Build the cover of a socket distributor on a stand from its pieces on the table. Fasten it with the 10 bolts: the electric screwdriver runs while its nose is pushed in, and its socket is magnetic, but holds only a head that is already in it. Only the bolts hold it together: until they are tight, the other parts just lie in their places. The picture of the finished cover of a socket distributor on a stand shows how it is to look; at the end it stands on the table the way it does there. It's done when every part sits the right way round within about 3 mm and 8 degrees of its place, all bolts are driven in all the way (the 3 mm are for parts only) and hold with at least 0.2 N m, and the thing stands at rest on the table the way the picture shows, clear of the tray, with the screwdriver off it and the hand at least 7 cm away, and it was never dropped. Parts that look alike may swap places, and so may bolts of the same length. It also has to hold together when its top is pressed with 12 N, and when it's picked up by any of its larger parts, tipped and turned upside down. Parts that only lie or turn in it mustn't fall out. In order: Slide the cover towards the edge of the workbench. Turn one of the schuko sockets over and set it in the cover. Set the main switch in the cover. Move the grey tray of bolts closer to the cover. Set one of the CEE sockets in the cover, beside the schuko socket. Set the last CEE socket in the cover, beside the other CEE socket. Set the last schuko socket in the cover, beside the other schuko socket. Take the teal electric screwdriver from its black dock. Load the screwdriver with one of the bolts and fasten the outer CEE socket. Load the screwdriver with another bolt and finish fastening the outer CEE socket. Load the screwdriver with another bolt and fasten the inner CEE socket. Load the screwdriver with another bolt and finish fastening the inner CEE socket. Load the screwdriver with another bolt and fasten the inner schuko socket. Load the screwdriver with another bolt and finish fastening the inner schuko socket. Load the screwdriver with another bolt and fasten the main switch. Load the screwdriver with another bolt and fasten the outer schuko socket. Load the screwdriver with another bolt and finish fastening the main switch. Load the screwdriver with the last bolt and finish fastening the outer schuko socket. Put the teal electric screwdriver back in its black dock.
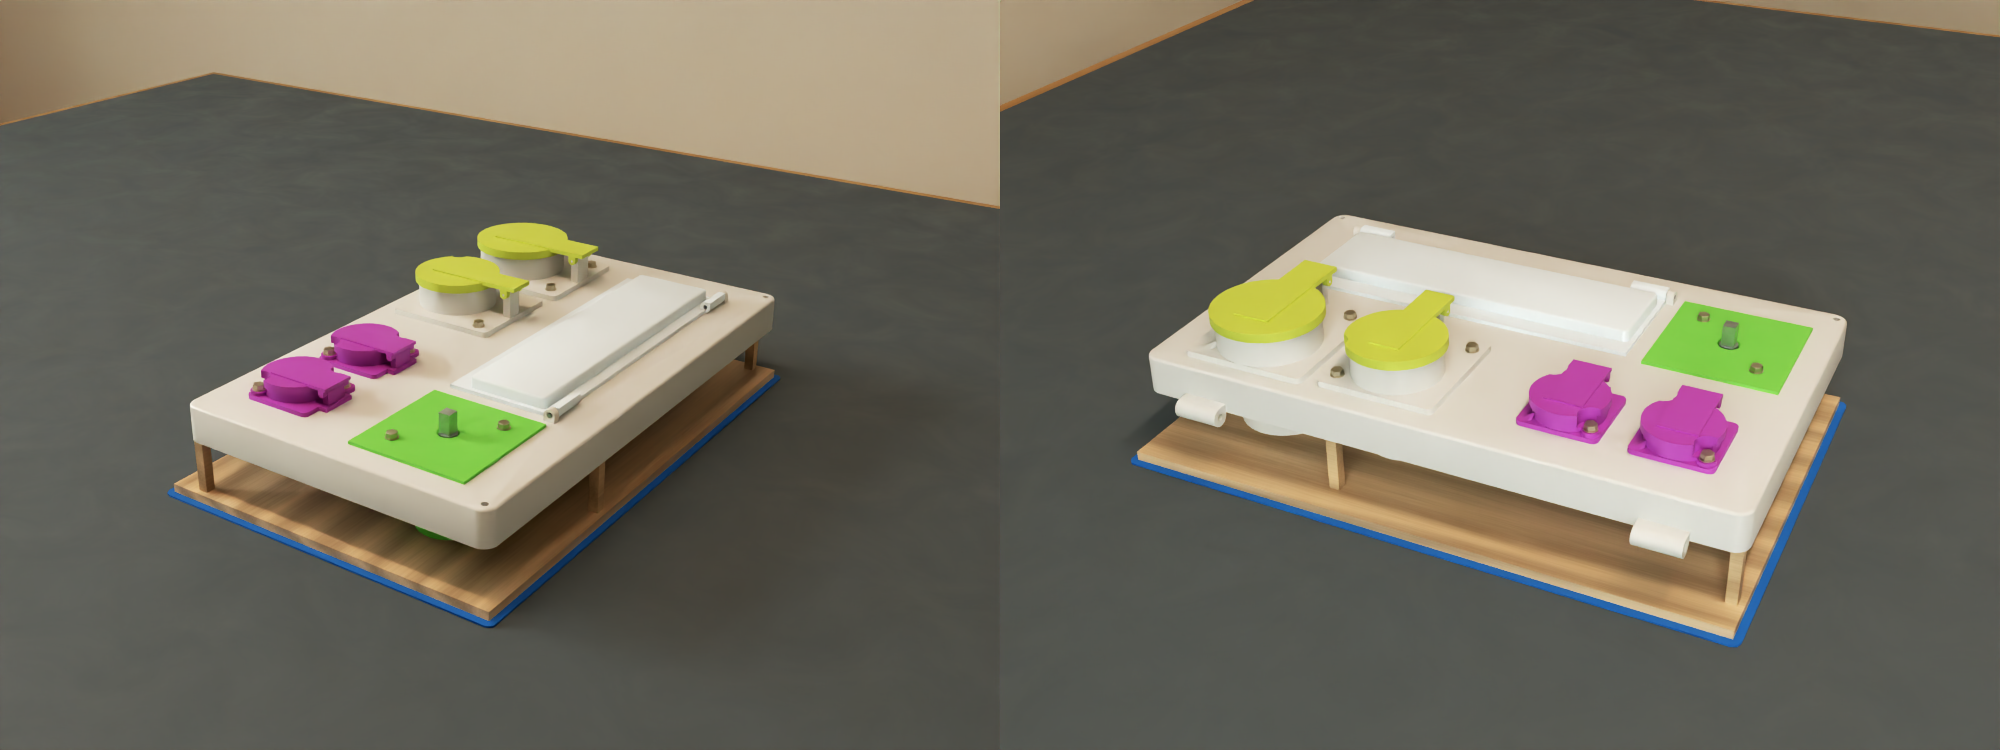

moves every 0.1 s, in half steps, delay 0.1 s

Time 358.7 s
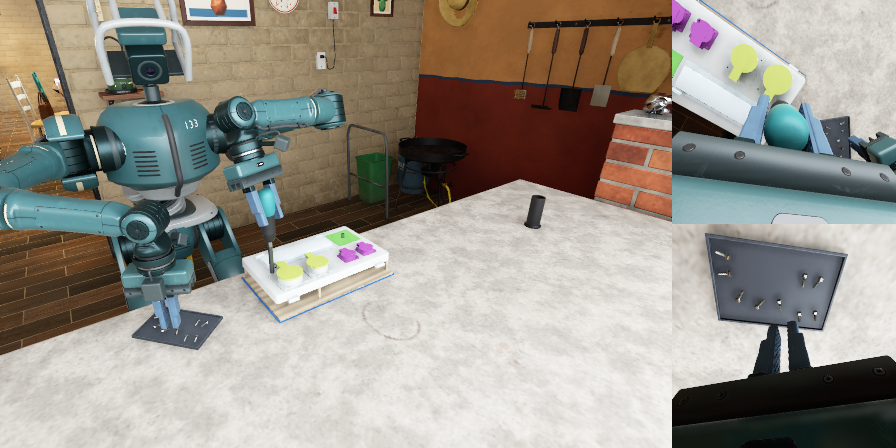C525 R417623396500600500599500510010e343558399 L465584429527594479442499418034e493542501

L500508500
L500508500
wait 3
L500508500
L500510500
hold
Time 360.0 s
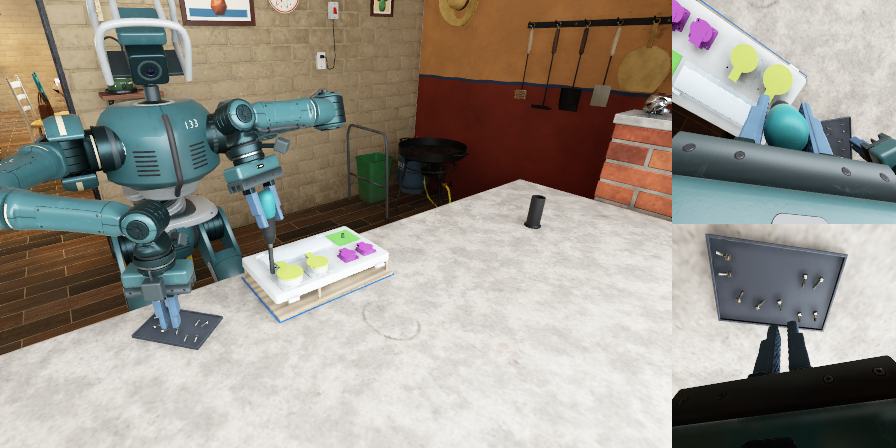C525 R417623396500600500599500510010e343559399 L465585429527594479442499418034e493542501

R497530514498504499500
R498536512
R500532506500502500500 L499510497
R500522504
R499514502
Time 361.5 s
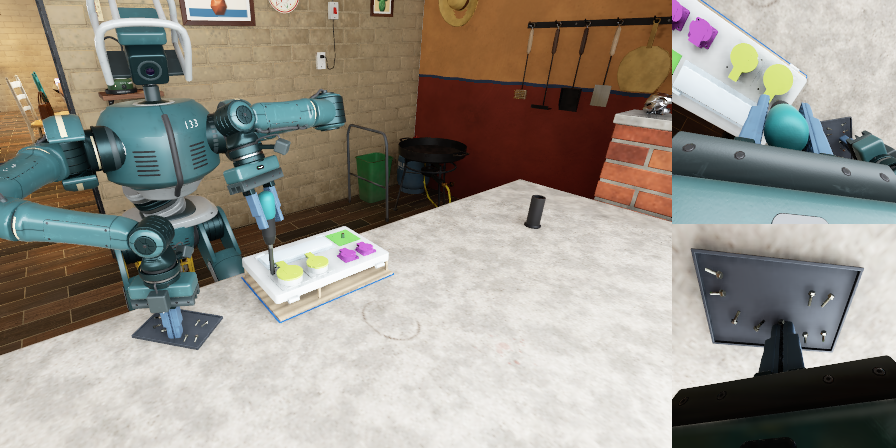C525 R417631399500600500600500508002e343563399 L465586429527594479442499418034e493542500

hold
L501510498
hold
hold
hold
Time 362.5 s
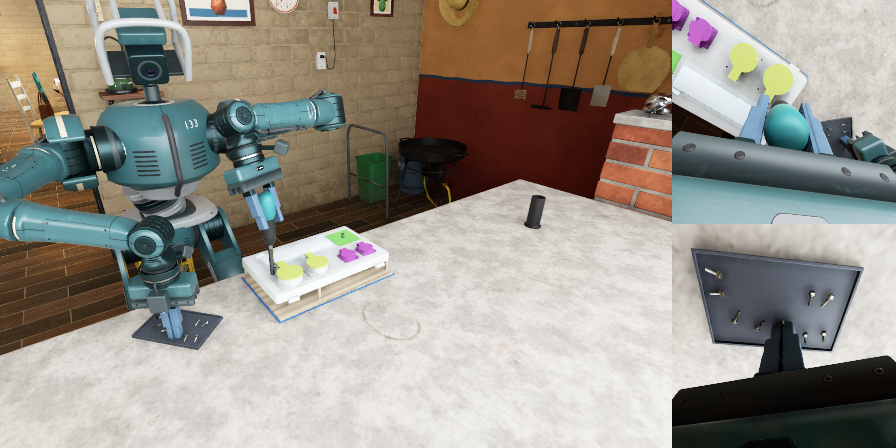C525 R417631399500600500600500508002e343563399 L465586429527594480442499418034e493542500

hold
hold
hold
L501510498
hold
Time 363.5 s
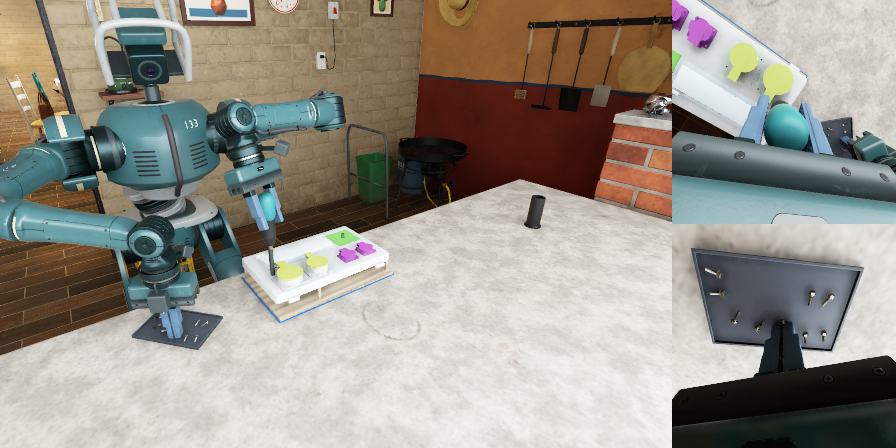C525 R417631399500600500600500508002e343563399 L465586429528594480442499418034e493542500

L500510500
hold
hold
L501510498
hold
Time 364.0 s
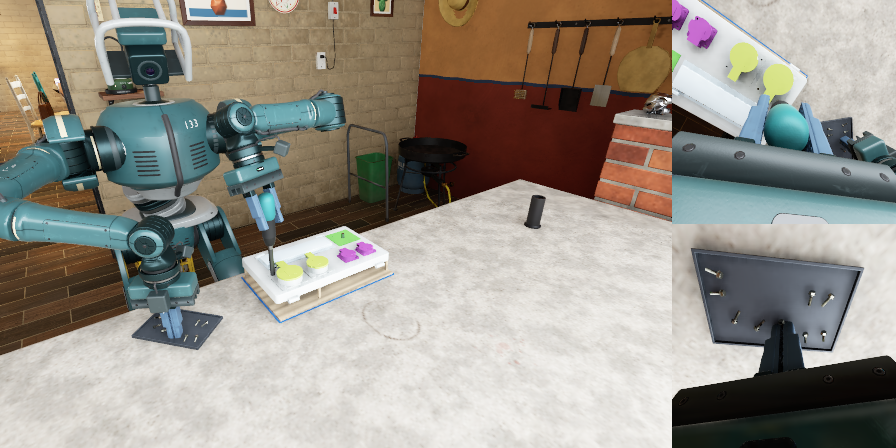C525 R417631399500600500600500508002e343563399 L465586429527594480442499418034e493542500

hold
hold
hold
hold
hold
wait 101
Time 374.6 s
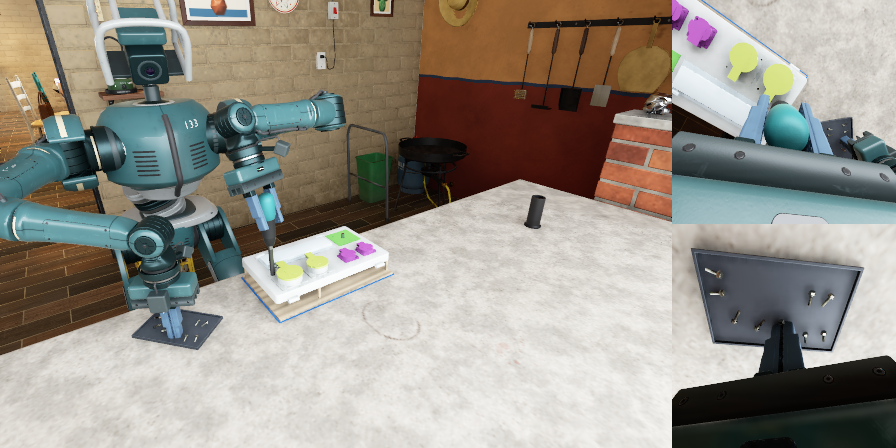C525 R417631399500600500600500508002e343563399 L465586429527594480442499418034e493542500

hold
hold
hold
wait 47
R500500500 L501506498
R502490501501502498500 L501496498
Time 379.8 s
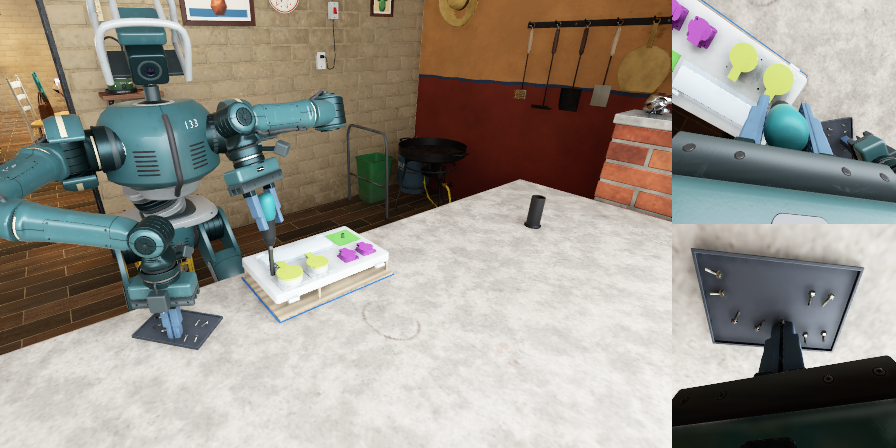C525 R417631399500600500600500508002e343563399 L465586429527594480442499418034e493542500

R502480501506506496500 L498484499499500502500
R495480507518524492500 L491470496496500505500
R490486513532542484500 L475460492491500512500
R489492517542556480500 L450492480484500524500
R492496516549564478500 L427528467476500534500
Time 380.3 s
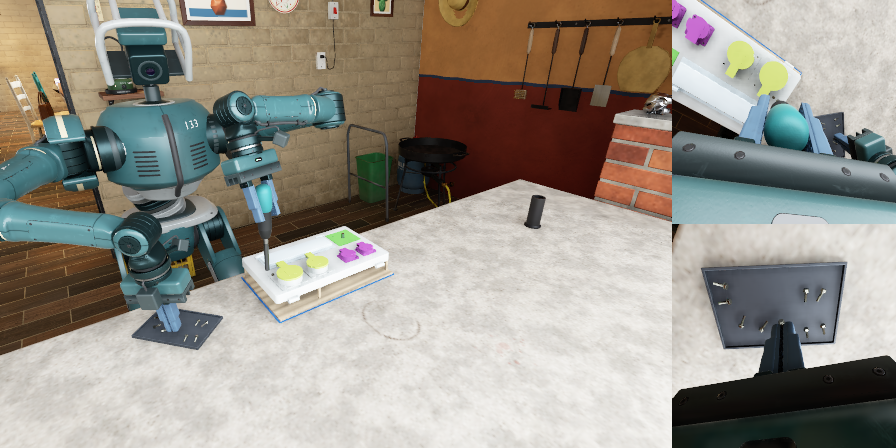C525 R416627401511598516598492484002e334565398 L461581427521595475443491419034e493542500

R492496516552566475500 L420546463472500539500
R490492513550566476500 L422546463472500539500
R492492510544558481500 L429538468475500536500
R495494507537546482500 L442530473480500529500
R498496506525532486500 L459520480486500520500
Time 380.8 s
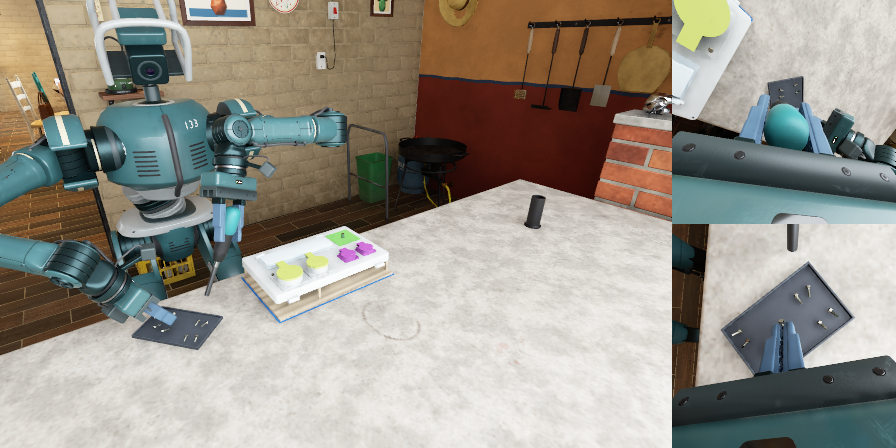C525 R413626404548578540569495428002e314573402 L441592418489588453452454425034e494556499

R499496502516520493500 L471510487490500513500
R499498502508510497500 L485504494
hold
L499500502499500502500
hold
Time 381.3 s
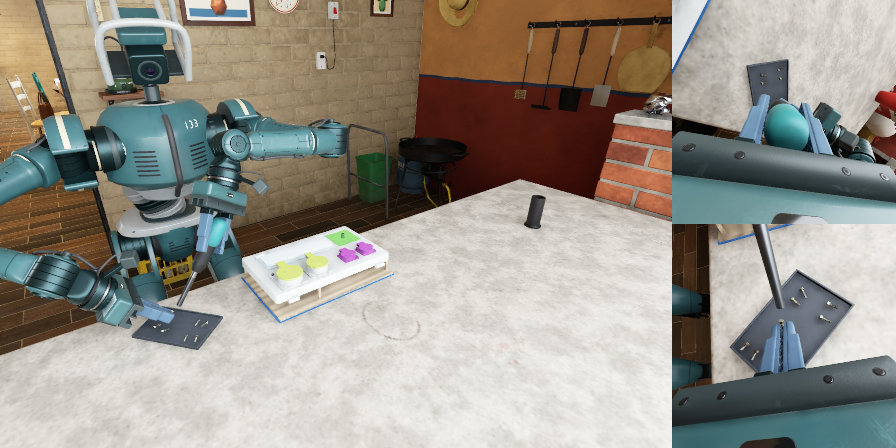C525 R413625405558571540558499419002e310575403 L436595415482584448456446428034e494559499

hold
hold
hold
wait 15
R500500500503504503500
R501498503509508505500
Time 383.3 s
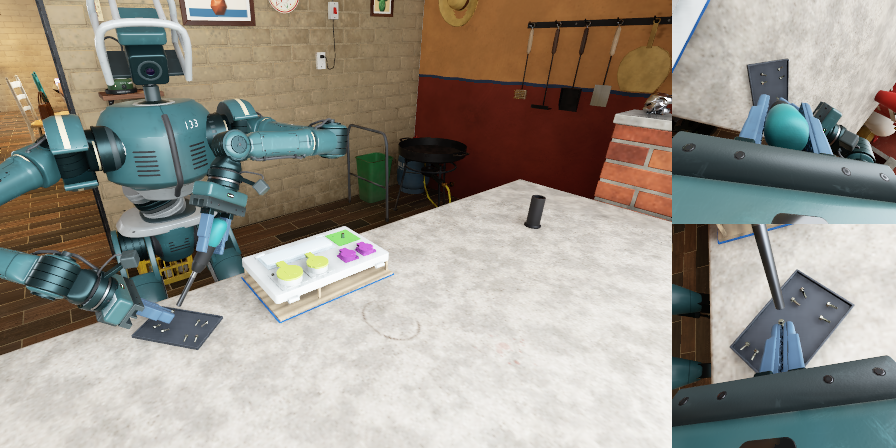C525 R413625405557571540557500418002e310574403 L436595416481584448457446428034e494559499

R505496504515512510500
R507494505520516514500
R507494505520516514500
R505492504515514512500
R504492506510508508500
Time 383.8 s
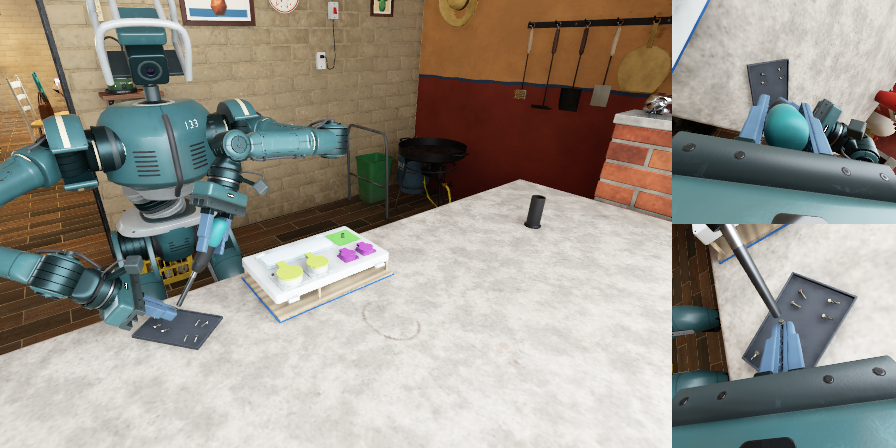C525 R414624406555571544545520413002e313574402 L436595416481584448457446428034e494559499

R505492504e505490498
R503494503
R500496506
R498498506492494493500
R502498501482484485500
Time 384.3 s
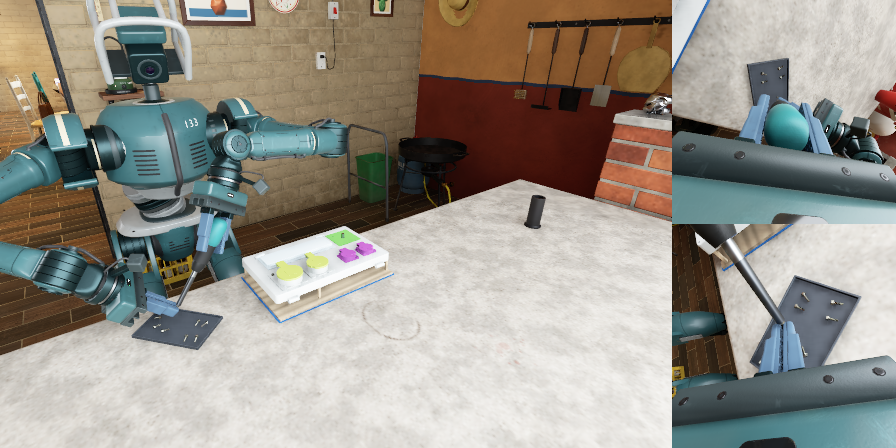C525 R415622407555571544545519413002e313572402 L436595416481584449457446428034e495559499

R503498497477480482500 L503502499512474507500
R504498495477480482500 L503504503534436524500
R503498497485486488500 L502504507547412533500
R503498499493494495500 L499502508553406535500
L499500508553406535500
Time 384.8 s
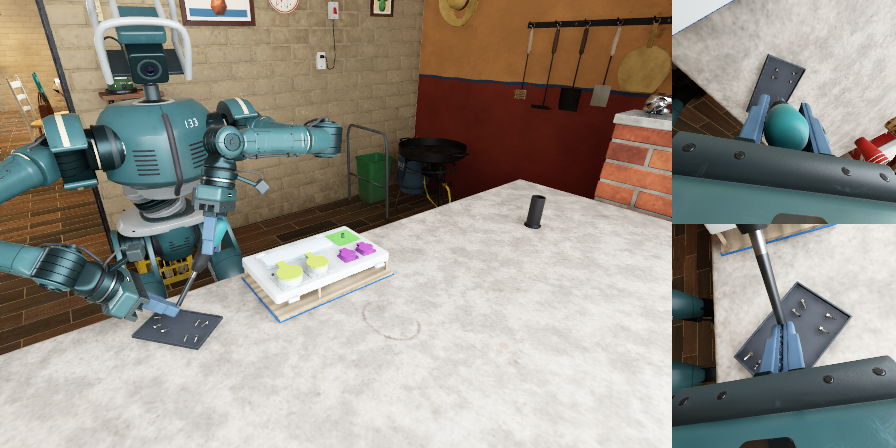C525 R416622406557571540558499419001e312573403 L436596418485594470517472405034e489557491

R500500500 L496498509551408535500
L499498504524456516500
R500500500 L502498494480532486500
L504496491452580469500
R499498502 L504494489445592464500
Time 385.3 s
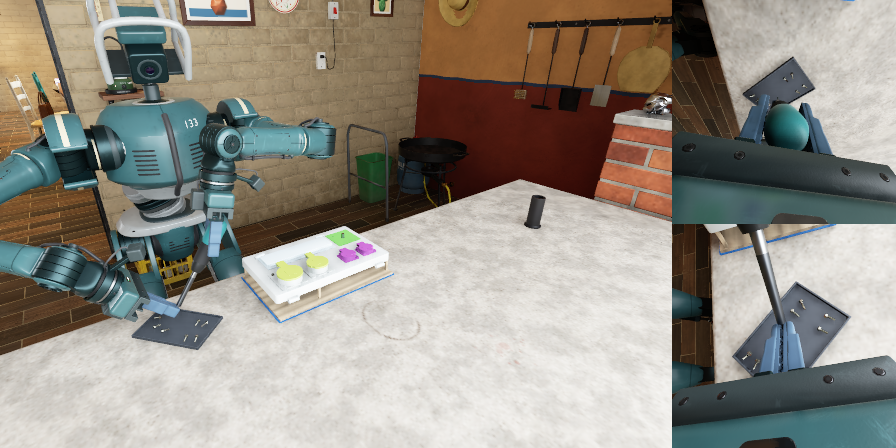C525 R416622406557571540558499418001e312573403 L436596418485595473526477406034e488557490

L502494490445592464500
L500494489446590462500
L497492490446592462500
R501500503 L495492492446592462500
L495494496460566471500
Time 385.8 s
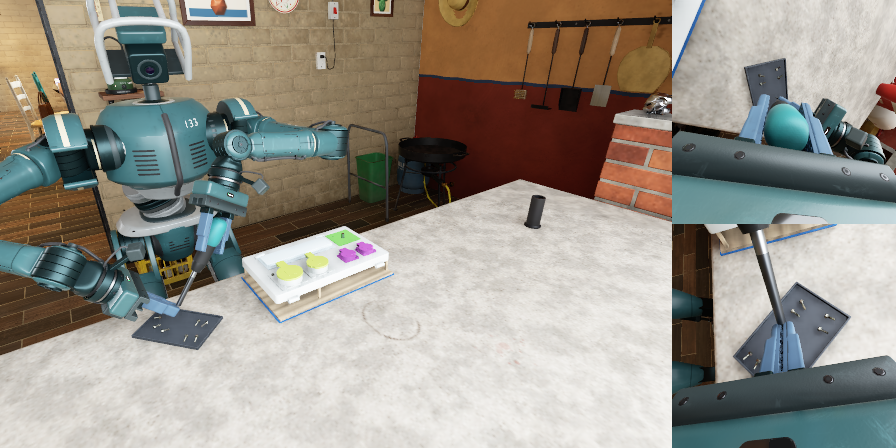C525 R416622406557572540558499418001e312573403 L435594415476578442437443448034e496562502

R501498503 L496496499483528489500
hold
R500498500
hold
hold
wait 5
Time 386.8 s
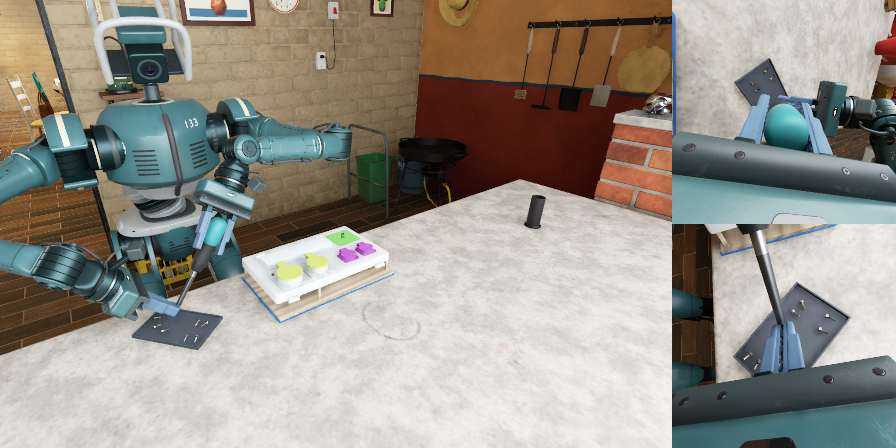C525 R416622406557572540558499419002e312573403 L435593414473575440428443460034e497563504

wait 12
R502500501501500498515
R502500501501500498508
hold
hold
R498500499
R490498494501502503500
